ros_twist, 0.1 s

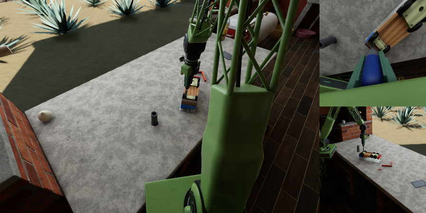R 645 -72 203, -4 -1 -100, 61 -79 -1, 32. Base. Head -8 48. Camera 18 184 739, 66 -9 -74, -14 -99 0

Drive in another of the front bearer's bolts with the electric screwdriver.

twist: {linear: {x: 0.000, y: 0.000, z: 0.000}, angular: {x: 0.00, y: 0.00, z: 0.00}}
gripper: {position: 0.000}
cmd_vel: {linear: {x: 0.000, y: 0.000}, angular: {z: 0.00}}
head: {pan: 0.00, tilt: 0.00}
